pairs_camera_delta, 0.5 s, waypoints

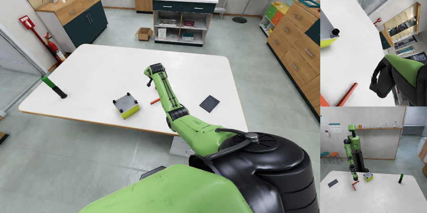R -53 -197 829, 26 22 94, -72 -60 35, 0, tips 18 40 106, 19 53 107, 7 44 69, -10 41 61. Base. Head -22 56. Camera 1505, 0 -56 -83

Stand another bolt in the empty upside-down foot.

position x=+0 y=+1 z=-1 rotation rx=+0.0 ry=-0.4 rz=+0.1 thumb thumb_x=+0 thumb_y=+1 thumb_z=+0 index index_x=+0 index_y=-2 index_z=-1 middle middle_x=+0 middle_y=+0 middle_z=-1 ring ring_x=+0 ring_y=+0 ring_z=-1 | base forward=-71 left=-10 turn_left=+15.8 | head pan=+0.0 tilt=-0.2
